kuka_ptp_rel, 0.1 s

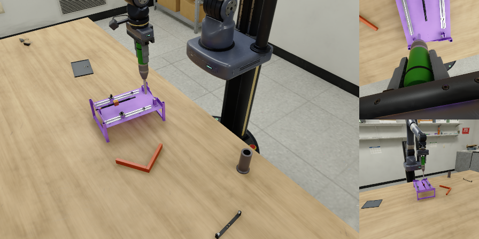R joints -5 27 95 0 59 7, 466 34 298, -2 -1 -100, -3 -100 1, 37. Torso joints 590. Base. Camera 931 858 842, -45 -59 -67, -79 61 1

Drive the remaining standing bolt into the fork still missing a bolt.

PTP_REL {A1 -0.91, A2 -0.43, A3 1.05, A4 0.02, A5 -0.62, A6 0.90}
GRIP(0.2)
